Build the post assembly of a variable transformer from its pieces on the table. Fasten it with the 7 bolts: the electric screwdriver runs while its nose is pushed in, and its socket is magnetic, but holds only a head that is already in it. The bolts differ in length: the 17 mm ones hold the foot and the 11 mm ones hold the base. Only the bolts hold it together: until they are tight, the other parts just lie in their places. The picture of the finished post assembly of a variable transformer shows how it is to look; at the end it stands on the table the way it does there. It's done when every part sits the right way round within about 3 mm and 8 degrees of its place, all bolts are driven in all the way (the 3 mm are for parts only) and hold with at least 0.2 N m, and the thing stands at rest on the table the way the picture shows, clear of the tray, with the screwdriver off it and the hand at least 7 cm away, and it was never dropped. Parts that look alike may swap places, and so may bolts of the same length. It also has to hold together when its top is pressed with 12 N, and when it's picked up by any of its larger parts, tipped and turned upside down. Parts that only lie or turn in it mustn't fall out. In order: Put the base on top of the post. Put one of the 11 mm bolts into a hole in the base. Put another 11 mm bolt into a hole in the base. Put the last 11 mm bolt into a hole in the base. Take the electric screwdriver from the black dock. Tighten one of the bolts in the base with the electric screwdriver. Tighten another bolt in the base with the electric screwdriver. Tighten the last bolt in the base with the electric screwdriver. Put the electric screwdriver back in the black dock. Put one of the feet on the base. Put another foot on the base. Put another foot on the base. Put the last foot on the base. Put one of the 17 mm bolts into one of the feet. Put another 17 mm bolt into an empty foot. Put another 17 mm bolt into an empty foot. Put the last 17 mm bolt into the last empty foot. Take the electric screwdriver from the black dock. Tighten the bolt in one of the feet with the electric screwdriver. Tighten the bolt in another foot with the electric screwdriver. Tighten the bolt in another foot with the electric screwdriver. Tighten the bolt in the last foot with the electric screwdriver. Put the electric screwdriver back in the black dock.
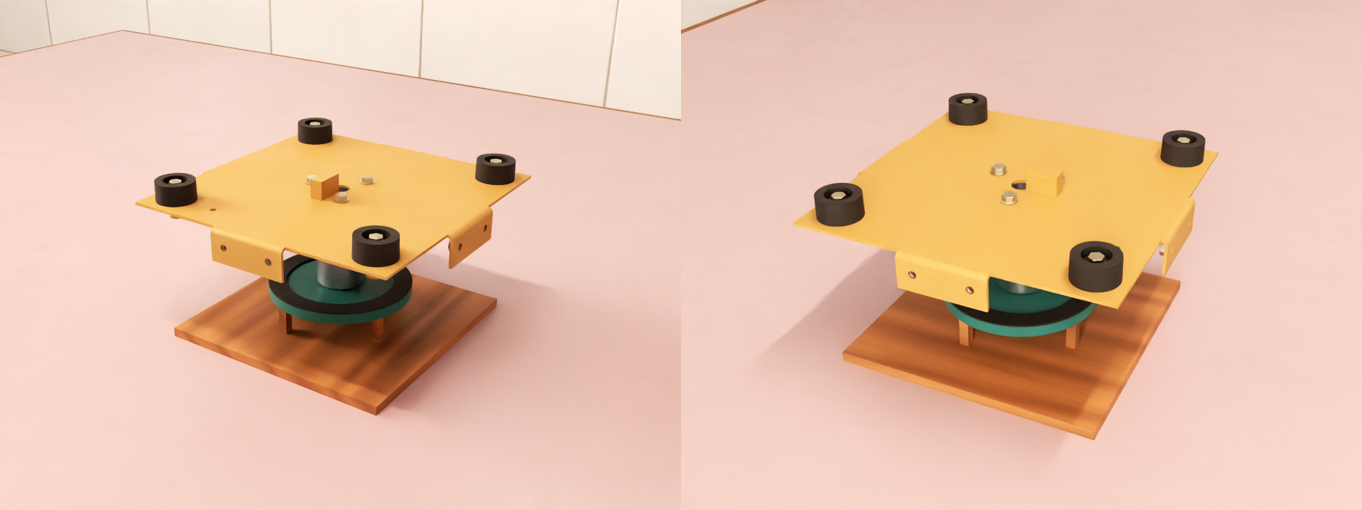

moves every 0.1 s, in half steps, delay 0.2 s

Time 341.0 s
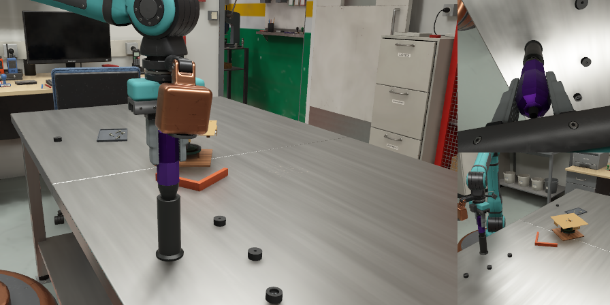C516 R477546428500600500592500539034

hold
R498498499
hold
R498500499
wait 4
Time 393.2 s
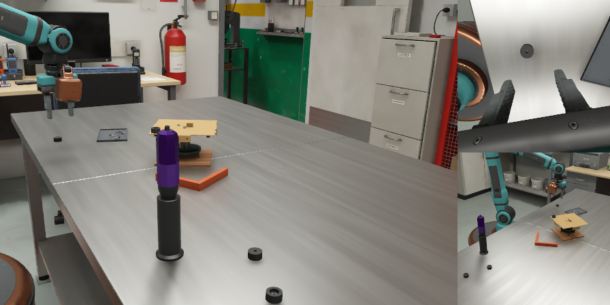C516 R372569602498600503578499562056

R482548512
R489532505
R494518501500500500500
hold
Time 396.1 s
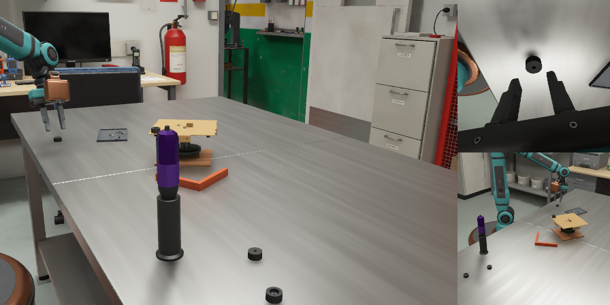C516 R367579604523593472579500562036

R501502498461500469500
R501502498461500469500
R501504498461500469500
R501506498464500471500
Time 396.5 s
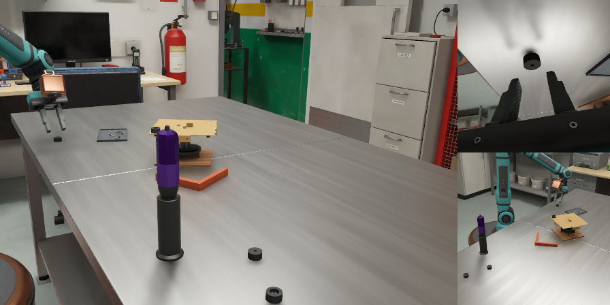C516 R368580604537581454579500562036

R499508497468500476500
R499512497473500479500
R498516499480500484500
R498516499486500488500
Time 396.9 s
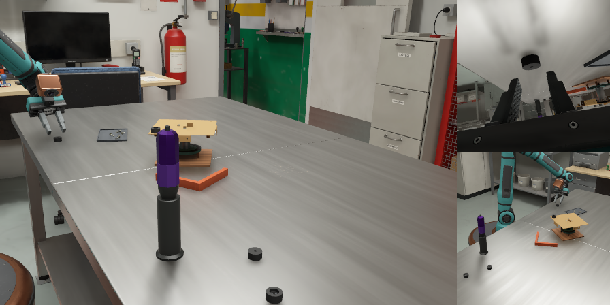C516 R368581604547564440579500562036

hold
R498504499
R498502499498500499500
R498500499
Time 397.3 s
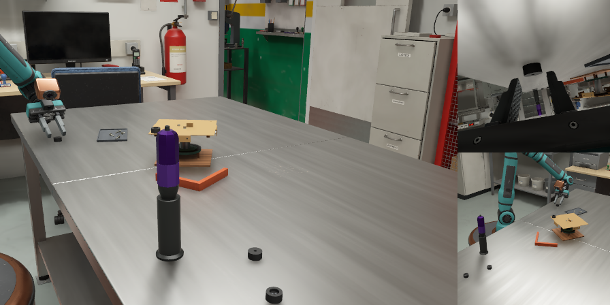C516 R368584604551557435579499562036

hold
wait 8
R499502497
R501506496
R502512497
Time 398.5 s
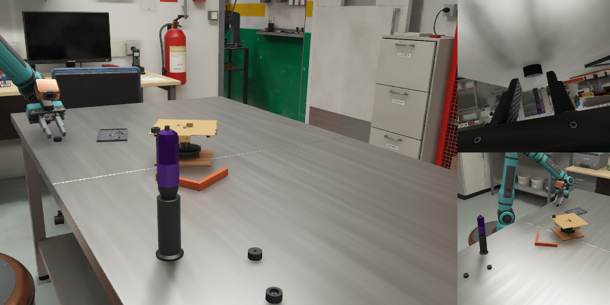C516 R368584604551556435579500562036

R503512495
R502510497
hold
hold
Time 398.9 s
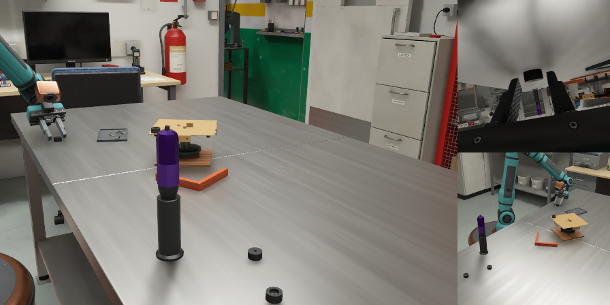C516 R368586604551556435579500562036

hold
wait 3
R499498497500500500464
hold
hold
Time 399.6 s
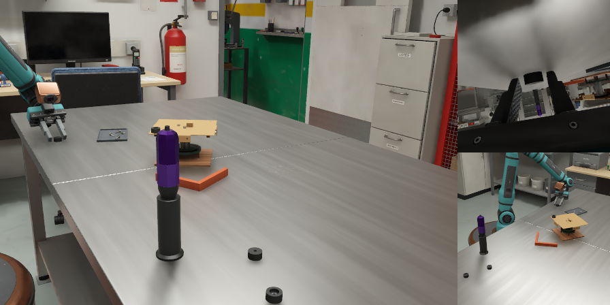C516 R368586604551556435579500562036

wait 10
R501496498502500501500
R501496498505500503500
R501494498510500507500
R499492497515500513500
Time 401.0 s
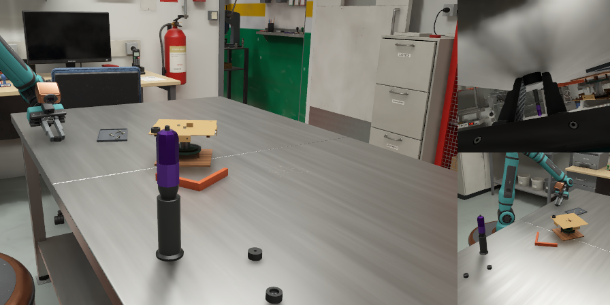C516 R368586604551556435579500562024

R498490499522500517500
R498488499529500522500
R498488499534500525500
R501488498537500527500
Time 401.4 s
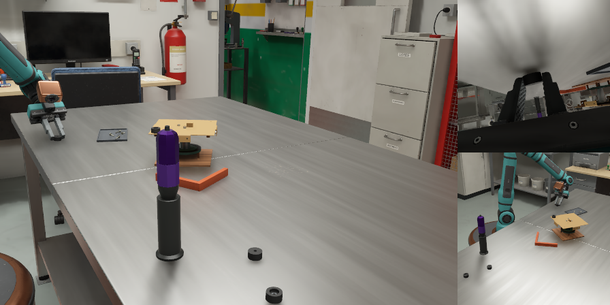C516 R368586604547564440579500562024

R501490498540500530500
R501494498539500531500
R499496497541500532500
R498498499541500532500
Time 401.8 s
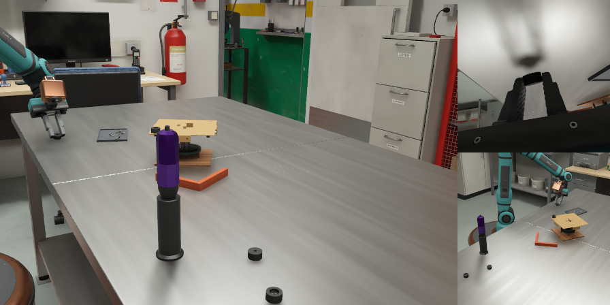C516 R368584604537580453579500561024

R500498500542500531500
R500498500542500531500
R501498498542500531500
R499498497542500531500
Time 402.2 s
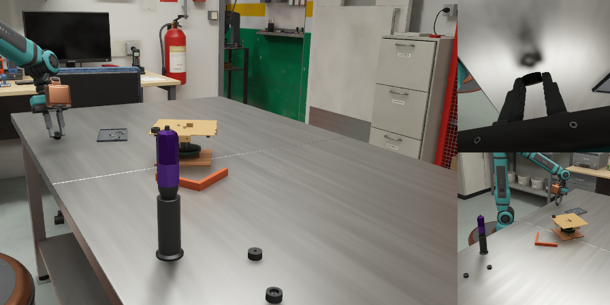C516 R368584604522593472579500561024

R499498497542500531500
R500498500540500530500
R500498500540500530500
R500498500540500530500
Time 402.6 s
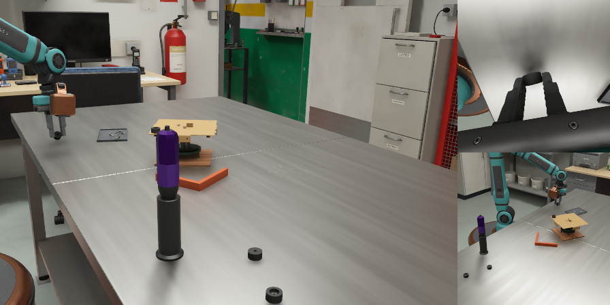C516 R368585604505600493579500562024

R498498499542502531500
R498498499542502531500
R499500502540502530500
R499502502538500530500
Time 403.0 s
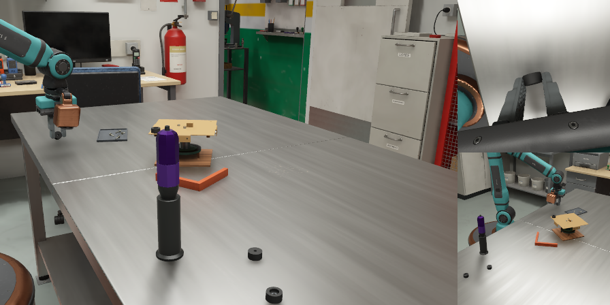C516 R369585604489598514579500561024

R499502502535500526500
R499502502530500523500
R500502500525500517500
R500500500518500512500
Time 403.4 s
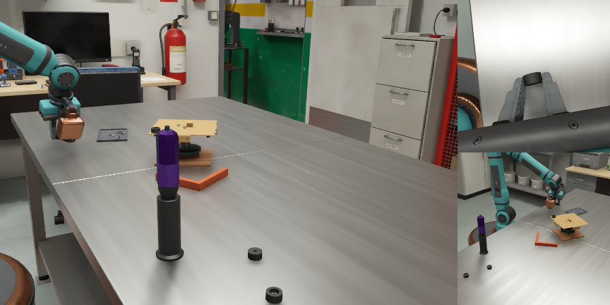C516 R368585604475591532579500561024

R500498500513500509500
hold
R498498499
hold
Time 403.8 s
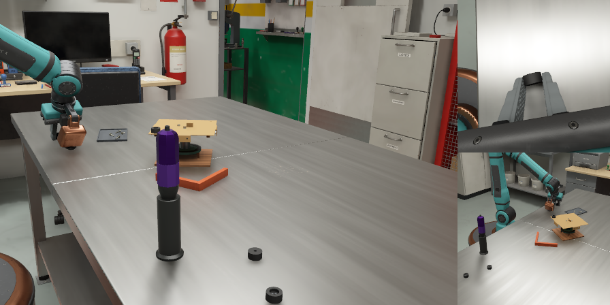C516 R369586605469586541579500561024

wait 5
R498502499
R498504499
R498508499
R497508498
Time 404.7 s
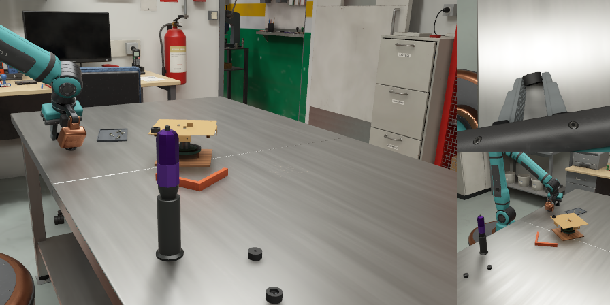C516 R369586605468585542579500561024

hold
hold
R498498499
hold
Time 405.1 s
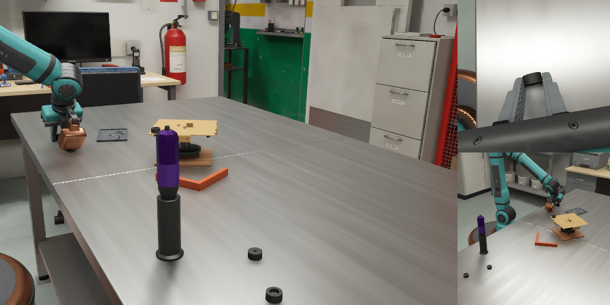C516 R368587604468585542579499561024

hold
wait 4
R498498499500500500514
R498498499500500500509
hold
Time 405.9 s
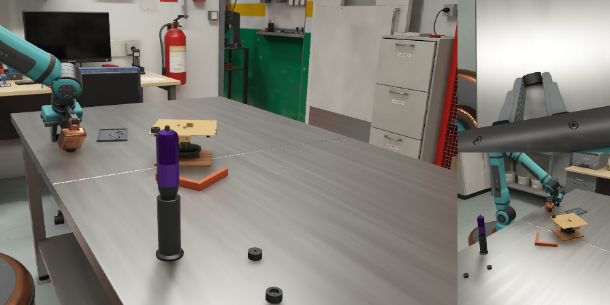C516 R368587604468585542579500561024

hold
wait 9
R498498499497500498500
R500498500493500496500
R500496500488500489500
